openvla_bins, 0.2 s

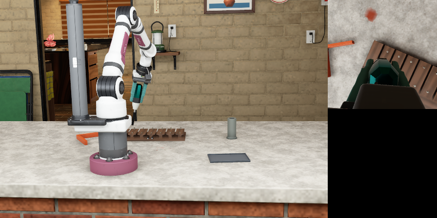R -125 -45 1983, -24 86 46, 95 12 27, 34. Camera 487, -2 -98 -18

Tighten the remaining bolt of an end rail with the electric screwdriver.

118 126 141 126 132 109 1
